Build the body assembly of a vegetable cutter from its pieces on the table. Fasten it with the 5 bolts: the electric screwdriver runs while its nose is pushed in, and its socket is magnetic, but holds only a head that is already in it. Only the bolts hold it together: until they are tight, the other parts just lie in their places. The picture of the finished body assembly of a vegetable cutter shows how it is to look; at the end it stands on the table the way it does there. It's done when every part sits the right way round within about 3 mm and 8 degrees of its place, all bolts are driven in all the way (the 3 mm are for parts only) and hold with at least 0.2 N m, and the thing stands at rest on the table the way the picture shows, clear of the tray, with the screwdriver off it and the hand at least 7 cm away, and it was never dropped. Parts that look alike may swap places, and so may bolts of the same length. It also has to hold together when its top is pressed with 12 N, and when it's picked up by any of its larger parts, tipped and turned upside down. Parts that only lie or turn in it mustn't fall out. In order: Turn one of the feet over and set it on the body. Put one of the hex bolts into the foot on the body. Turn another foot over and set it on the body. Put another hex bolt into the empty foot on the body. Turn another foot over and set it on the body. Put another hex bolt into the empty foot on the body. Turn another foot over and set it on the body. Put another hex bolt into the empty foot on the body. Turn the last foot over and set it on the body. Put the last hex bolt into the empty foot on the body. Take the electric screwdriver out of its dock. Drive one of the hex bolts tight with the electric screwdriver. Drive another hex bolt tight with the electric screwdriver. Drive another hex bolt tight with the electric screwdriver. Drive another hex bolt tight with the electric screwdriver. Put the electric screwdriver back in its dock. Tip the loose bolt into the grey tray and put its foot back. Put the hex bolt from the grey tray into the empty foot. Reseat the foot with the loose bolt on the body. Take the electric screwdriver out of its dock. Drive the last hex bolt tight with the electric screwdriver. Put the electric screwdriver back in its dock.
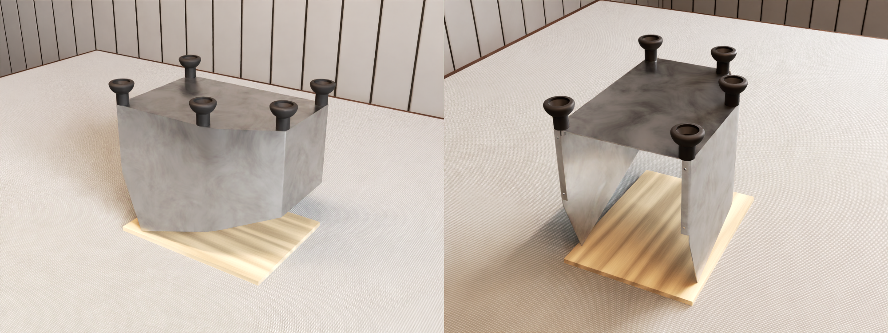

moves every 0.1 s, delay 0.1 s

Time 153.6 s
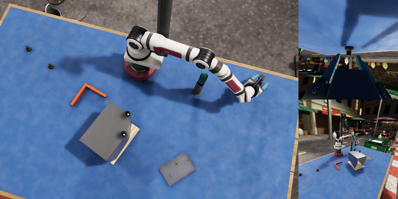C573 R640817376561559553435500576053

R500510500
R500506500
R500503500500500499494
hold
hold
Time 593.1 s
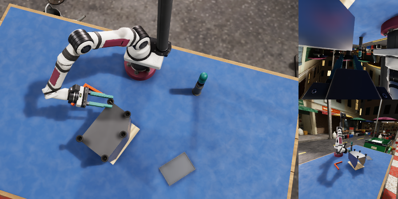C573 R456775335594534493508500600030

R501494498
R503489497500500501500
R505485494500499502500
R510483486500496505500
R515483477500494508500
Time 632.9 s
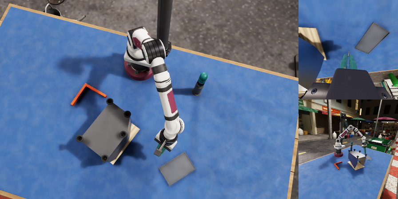C573 R504794282476592470577499436007

R471472516493514510500
R472473513493514510500
R473473509493515511500
R472473509493515512500
R471473509494515512500
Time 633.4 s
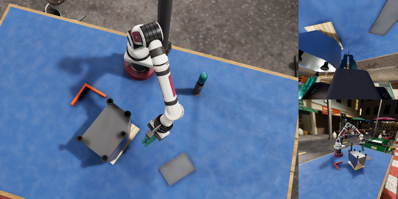C573 R489780290453582466558499418007

R470473512494515512500
R470475516494514513500
R470480519495514513500
R471485521496515513500
R471491524497515513500
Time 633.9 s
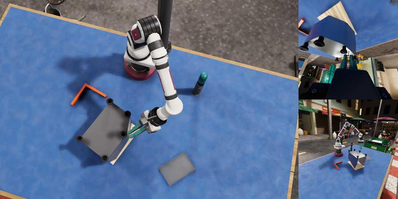C573 R474767298430566473535499406007

R472496525498515513500
R473500526498515513500
R473502527498515514500
R474503527499514513500
R476503526500513512500
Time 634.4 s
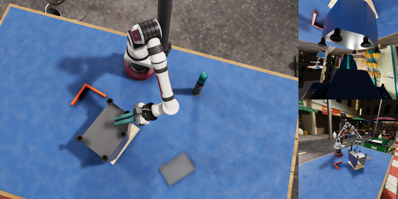C573 R459765311412548491510500400007

R481503522500511510500
R486503518500509508500
R491503512500506505500
R495502507501504503500
hold
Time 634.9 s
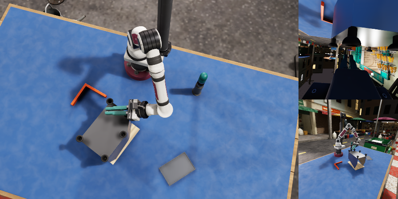C573 R450766322406533507492500400007

hold
R500501500
hold
R500500500
hold
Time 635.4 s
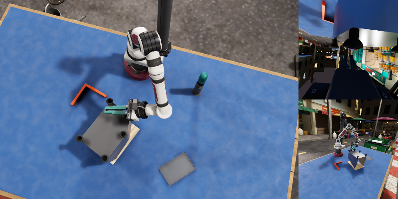C573 R450767323406532509491501400007

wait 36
R500500501
R500500505
R501500510
R501500516499500500500
R501501521
R501502522
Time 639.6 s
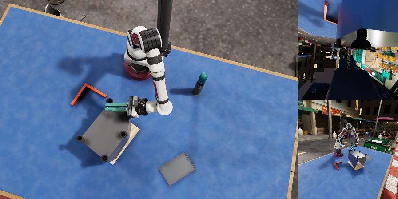C573 R450767327406532508491500400007

R501504518
R500507511
R500508505
R501507502
R501505501500500500500
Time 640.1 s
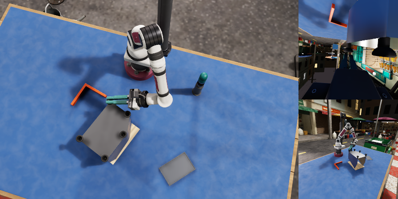C573 R451769335406532508491499400007

R500502500
hold
hold
hold
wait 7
R500500500500500501500
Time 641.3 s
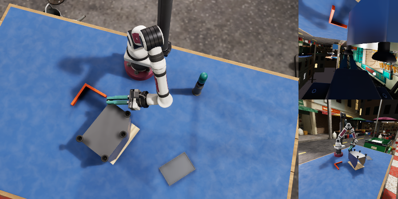C573 R451771335406532508491499400007

R500500501499500502500
R500500501498500503500
hold
hold
hold
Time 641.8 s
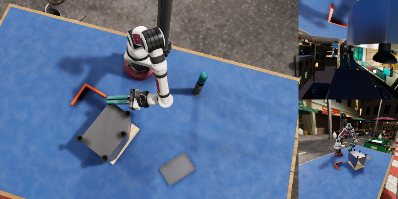C573 R451771335405529508491497400007

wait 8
R500500500500500500514
hold
hold
hold
hold
hold
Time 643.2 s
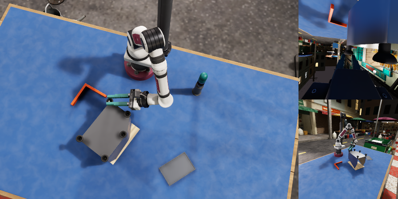C573 R451771335405529508491497400021

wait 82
R500500500500500500524
hold
hold
hold
hold
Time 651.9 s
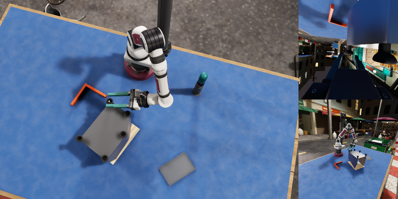C573 R451771335405529508491497400044

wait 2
R500501500500500499500
R500503500500500498500
R500505500501500496500
R500506500501500495500
R500507500501500495500
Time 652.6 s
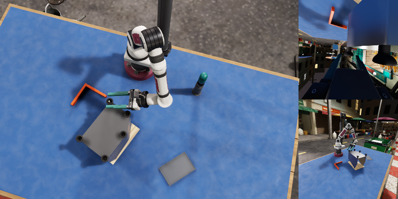C573 R451772335406533508491499400045

R501507500500500496500
R501505500500500497500
R500502499500500498500
hold
R500500500500500499500
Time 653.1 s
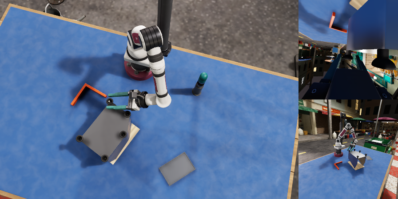C573 R451775335408538508491499400045

hold
hold
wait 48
R500500500500500500494
hold
R500500500500500500494
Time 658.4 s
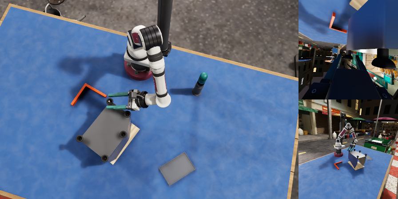C573 R451775335408539508491499400039

R500500500500500500494
hold
R500500500500500500494
hold
hold
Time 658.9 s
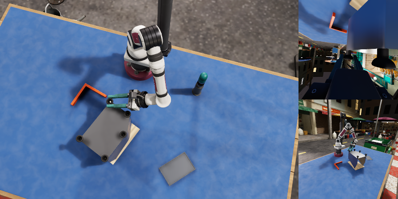C573 R451775335408539508491499400030

hold
R500500500500500500494
hold
hold
hold
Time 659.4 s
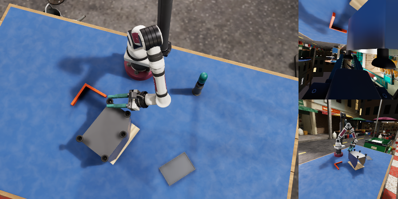C573 R451775335408539508491499400030

hold
hold
hold
hold
hold
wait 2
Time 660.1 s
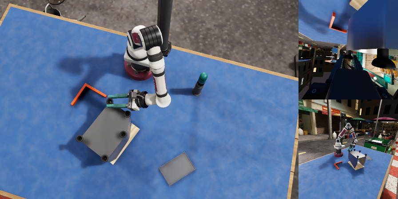C573 R451775335408539508491499400030

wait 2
R500498500
R500496500
R500493500500500499500
R500491500500500497500
R500491498500500494500
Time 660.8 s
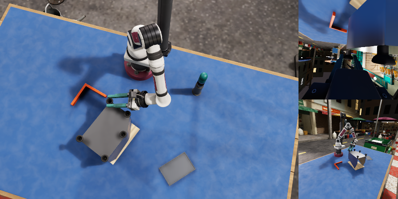C573 R451773335409540508491500400030

R501493495499500491500
R502497492499500487500
R502499490499500485500
R503500487499500483500
R504501484498499482500
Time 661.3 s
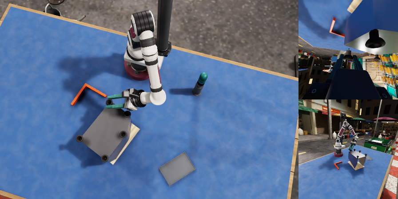C573 R451770332418557508490500400030

R505501481498499482500
R505501479498500482500
R504500478498500482500
R504500479498499483500
R503501480498499483500
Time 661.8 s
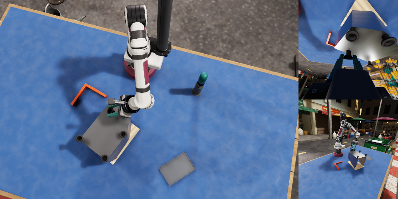C573 R453771322442581506490500400030

R503502482498500482500
R503502484498500482500
R503502487498500482500
R503503491498500482500
R502504494498500483500
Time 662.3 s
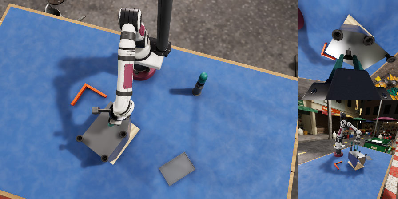C573 R455772313472596503491500400030

R501504496499500483500
R501504498499500482500
R501504500498500482500
R502504501498500483500
R501503500499500485500
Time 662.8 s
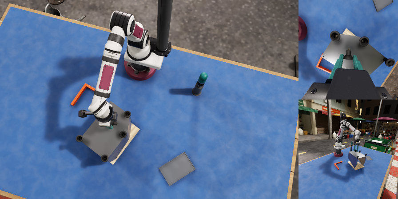C573 R455774311504600500491500400030

R501502499499500488500
R501502500499500492500
R500502500500500495500
R500501500
R500500500500500499500
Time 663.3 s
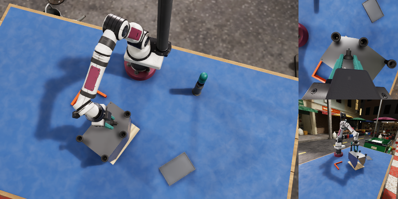C573 R456776311524597498491500400030

hold
hold
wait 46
R500497500
R500495501500500501500
R500492502500500503500
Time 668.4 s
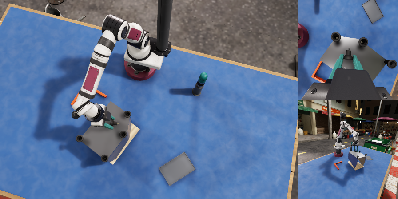C573 R456775311525597498491500400030

R500490503501500505500
R499491504501500509500
R498494506501500513500
R497496509502500516500
R497498510502500517500
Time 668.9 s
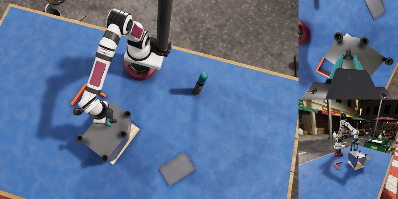C573 R455771313511599499491500400030

R497499511502500518500
R497499511502500518500
R498499511502500518500
R498499511502500518500
R497500511502500518500
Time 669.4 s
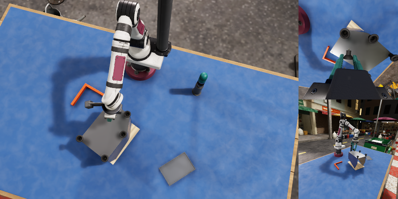C573 R454770318478598502491500400030

R497499510502500518500
R497499510502500518500
R497499511501500518500
R497499511501500518500
R498498510502500518500
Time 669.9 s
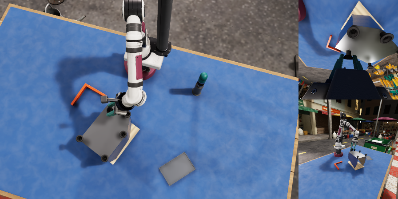C573 R453769324447584505491500400030

R498499510502501519500
R498499511502501519500
R498498511502500518500
R498498511501500517500
R498500511501501517500
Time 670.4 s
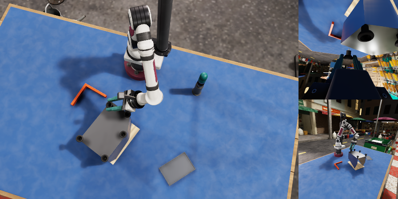C573 R452768330421561507491500400030

R499502510502501515500
R499503507501500511500
R499504505501500507500
R499504503501500504500
R500504502
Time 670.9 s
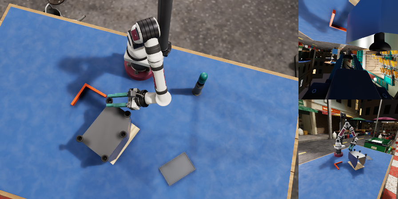C573 R452769334409540508491500400030

hold
hold
hold
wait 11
R499502500
R499505500
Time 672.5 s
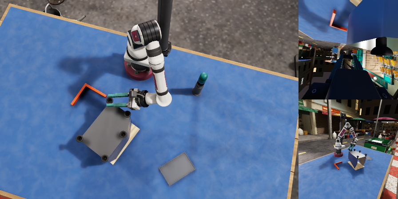C573 R452770335408539508491500400030

R500507501
R500508501
R500507500500500500500
R500506500
R500504500
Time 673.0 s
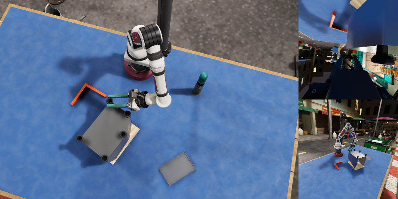C573 R451774335408539509491500400030

R500502500500500500515
R500501500500500500512
hold
hold
hold
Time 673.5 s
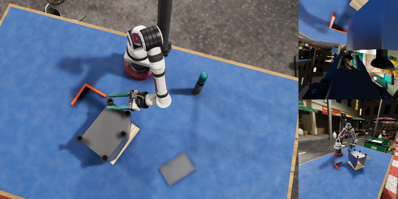C573 R451775335408539508491500400044

hold
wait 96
R500498500
R500495500
R501491499500500499500
R503487499500499497500
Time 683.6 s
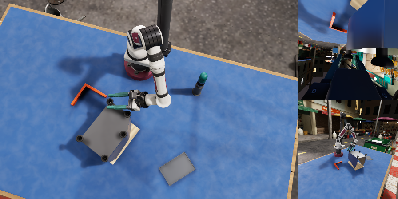C573 R451774335408539508491500400042

R508486497499498494500
R513487494499496491500
R519489492500495487500
R525492491500494484500
R529495490500494483500
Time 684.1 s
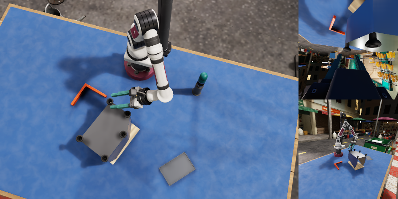C573 R457767332414552503496500400042

R532497490501494482532
R534500492501494482500
R536503494501493482500
R537506497502493481500
R539508499503494481500
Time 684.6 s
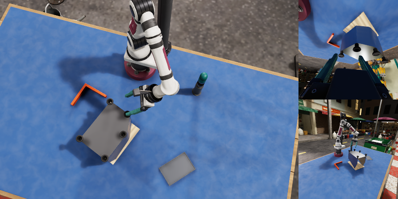C573 R474766328435576495508500400074

R540509500503494481500
R540509502503493481500
R541509504504493481500
R542509507504494481500
R541508509505494481500
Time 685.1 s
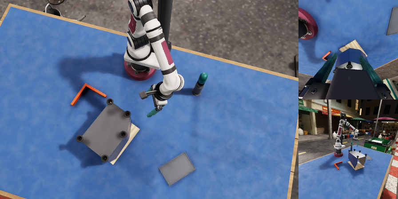C573 R495771328465593493521500402074

R541507512505493481500
R540507514506493482500
R538507517506494482500
R535507519507494481500
R533507521508494481500
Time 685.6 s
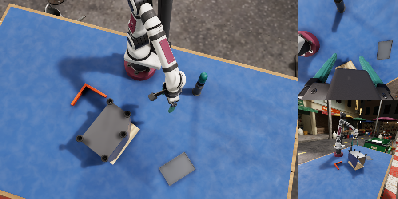C573 R516775334497600499532500405074

R531507521508494482500
R530508522508493483500
R528508522509493483500
R525507523509494483500
R523507522510494483500
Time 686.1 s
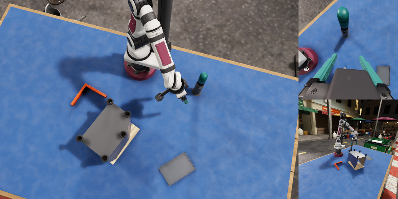C573 R533779345527595514544500410074

R522507521510494483500
R518505519509494485500
R514503515508495488500
R510502512506497491500
R506502508504498494500
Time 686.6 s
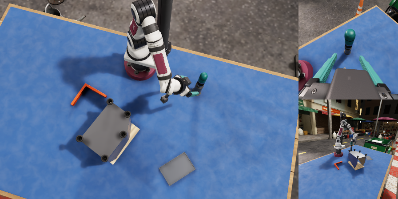C573 R544782355548582532554500416074

R503501504502499497500
hold
hold
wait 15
R501500501
R503501502
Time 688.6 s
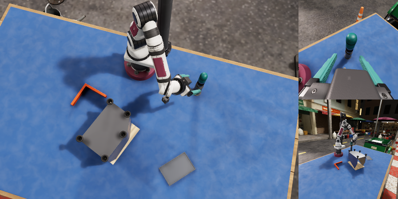C573 R546782357552578535556500417074

R506503503
R510506505501499499500
R514507507501499499482
R516508508
R516508509
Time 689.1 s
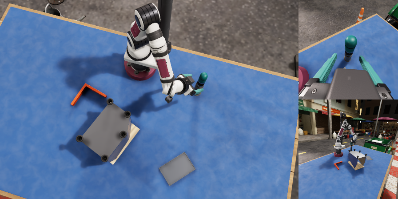C573 R550785359552577537556501417074

R515508509
R513507508
R510505507
R507504505
R505502503
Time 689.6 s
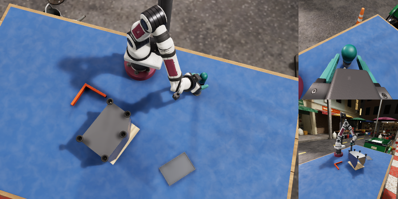C573 R558789364552577536556501417056

R503501502500500499460
R501500500500500499460
R500500500500500500460
hold
R500500500500500500460
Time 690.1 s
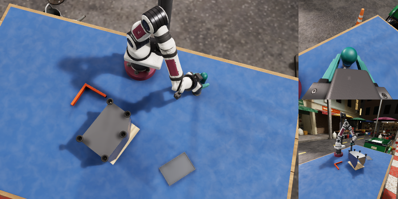C573 R559789364553577536556500417042

R500500500500500500490
R500500500500500500490
R500500500500500500490
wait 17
R500497500
R500493499
R500484500
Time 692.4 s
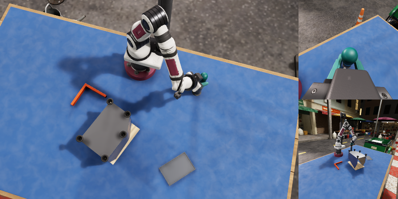C573 R559789364553577536556500417035

R500476501
R500470501
R501466501
R500464500
R499463499500500500500
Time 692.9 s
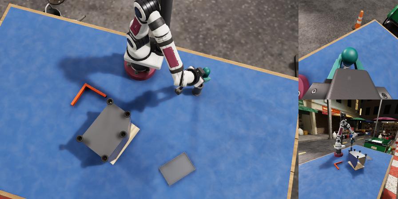C573 R559774365553577536556500417035

R497464494500502499500
R493467488500505499500
R487471480501508500500
R481475472501511500500
R474479467500513500500
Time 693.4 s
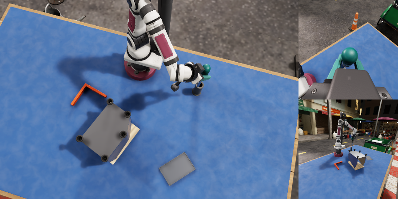C573 R554757358556577531548500412035

R470482465500514500500
R466484465500514500500
R463485466500513500500
R460487469500512501500
R459488471500512501500
